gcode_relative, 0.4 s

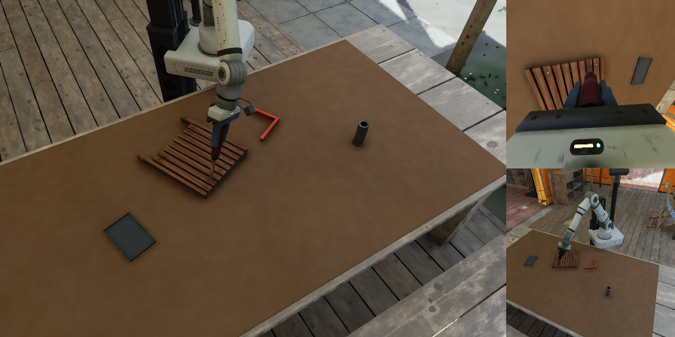R 247 -533 940, -12 -36 -93, -28 -88 38, 34. Base. Camera 571 -1311 1849, -16 60 -78, 96 27 1

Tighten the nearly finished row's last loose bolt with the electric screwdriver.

G91 G1 X-13.6 Y-53.1 Z19.9 A14.4 B-4.6 C-0.3 S0.0
